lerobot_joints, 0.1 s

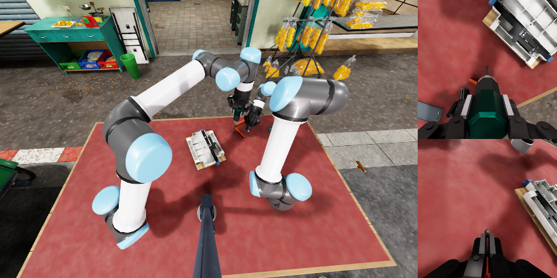R joints -12 27 97 73 77 -18, 493 -317 99, -69 39 -61, 17 91 39, 2. L joints 47 32 52 83 90 18, 441 -196 318, -2 0 -100, 50 87 -1, 33. Camera -89 -5 852, 56 -4 -83, -6 -100 0
{"right_j1.pos": -12.0, "right_j2.pos": 27.2, "right_j3.pos": 96.6, "right_j4.pos": 72.7, "right_j5.pos": 76.6, "right_j6.pos": -18.4, "right_grip.pos": 2, "left_j1.pos": 47.5, "left_j2.pos": 32.2, "left_j3.pos": 52.2, "left_j4.pos": 83.2, "left_j5.pos": 89.7, "left_j6.pos": 17.6, "left_grip.pos": 39}

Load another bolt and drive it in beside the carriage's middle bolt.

{"right_j1.pos": -10.1, "right_j2.pos": 29.5, "right_j3.pos": 94.2, "right_j4.pos": 68.9, "right_j5.pos": 74.4, "right_j6.pos": -10.5, "right_grip.pos": 0, "left_j1.pos": 47.5, "left_j2.pos": 32.2, "left_j3.pos": 52.2, "left_j4.pos": 83.2, "left_j5.pos": 89.7, "left_j6.pos": 17.6, "left_grip.pos": 0}
